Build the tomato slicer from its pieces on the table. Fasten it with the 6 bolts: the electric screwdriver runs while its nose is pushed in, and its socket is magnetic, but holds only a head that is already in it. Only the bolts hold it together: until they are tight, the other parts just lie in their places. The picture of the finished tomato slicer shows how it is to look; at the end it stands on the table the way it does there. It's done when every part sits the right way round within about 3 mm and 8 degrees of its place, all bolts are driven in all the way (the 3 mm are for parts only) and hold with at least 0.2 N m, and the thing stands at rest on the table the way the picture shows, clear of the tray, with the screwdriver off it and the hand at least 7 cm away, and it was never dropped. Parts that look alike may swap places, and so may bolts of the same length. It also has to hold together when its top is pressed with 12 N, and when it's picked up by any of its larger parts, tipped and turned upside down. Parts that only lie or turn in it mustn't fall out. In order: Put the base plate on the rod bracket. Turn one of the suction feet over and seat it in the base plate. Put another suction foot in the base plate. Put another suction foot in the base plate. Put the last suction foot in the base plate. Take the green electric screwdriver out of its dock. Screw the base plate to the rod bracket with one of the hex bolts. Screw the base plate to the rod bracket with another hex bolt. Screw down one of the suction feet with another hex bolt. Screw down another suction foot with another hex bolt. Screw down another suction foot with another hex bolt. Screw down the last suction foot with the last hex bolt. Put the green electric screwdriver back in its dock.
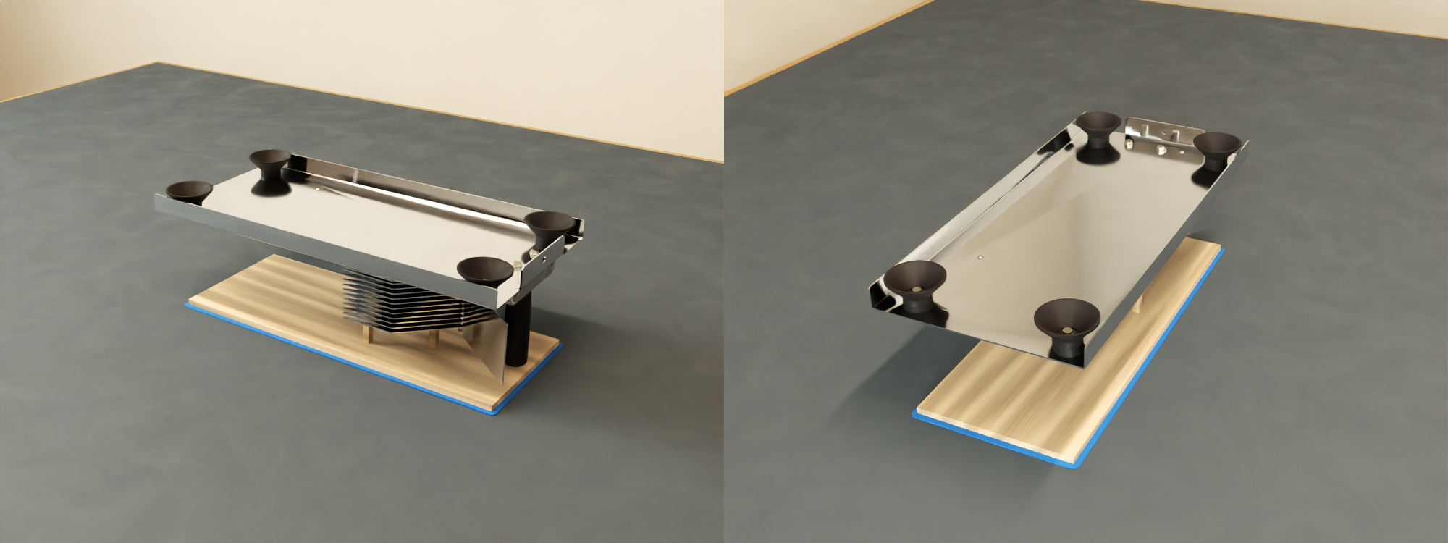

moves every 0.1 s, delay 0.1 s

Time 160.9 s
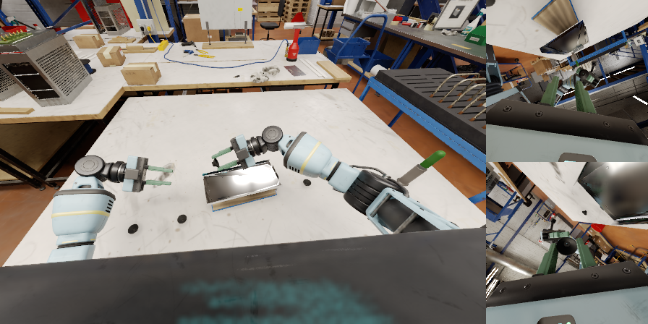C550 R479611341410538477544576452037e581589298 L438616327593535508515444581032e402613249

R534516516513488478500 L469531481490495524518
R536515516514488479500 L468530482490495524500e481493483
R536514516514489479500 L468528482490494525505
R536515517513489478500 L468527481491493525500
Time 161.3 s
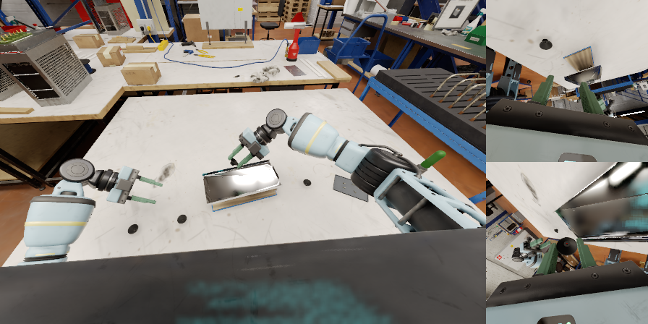C550 R496619349435572475576562481037e582574305 L423631318570572506525468591056e390609240

R536515518513488478500 L466527481492492525500
R536513519513488479500e494479508 L467527481493492525500
R537513520513488479500 L469526481494492524500
R538513519514488479500 L469525481495491524500
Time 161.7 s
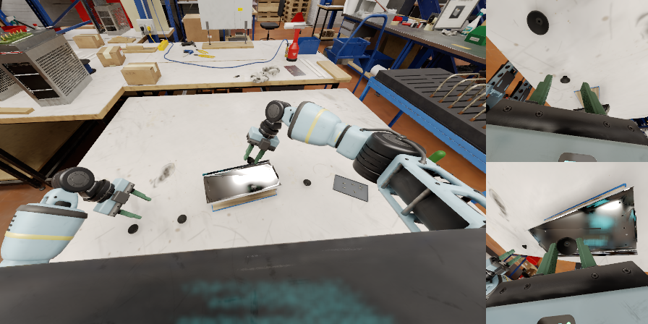C550 R511624356463591481592538503037e580567308 L410642311542591504523486596056e384606234

R535512517513489480500 L470523482495491524500
R532511517512491482500 L472521483496492522500
R525509514509492485500 L477517486498494517500e498499489
R515506509506495490500 L485510491499496511500
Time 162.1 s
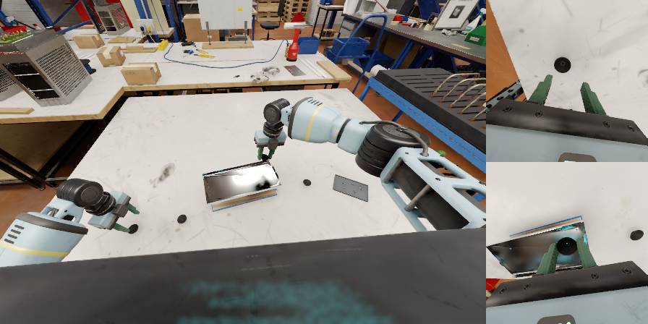C550 R526630364493600496597508523037e579562309 L397652303508600501513498599056e380603227

R508502505504497495500 L491505495499497506500
L497502498499499503500
L500501500
hold
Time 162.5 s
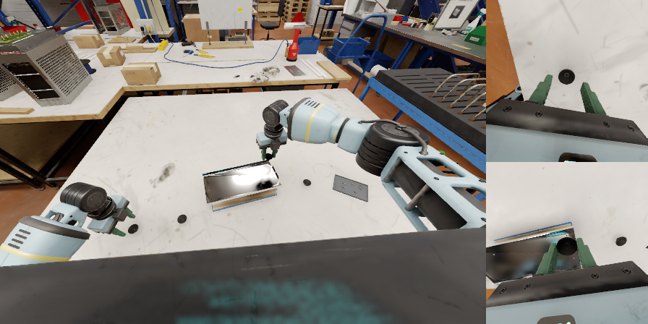C550 R529631366500600500596500527037e579562309 L394654301500600500510500600056e380603225

L500500500
hold
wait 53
R500501500
R500503500
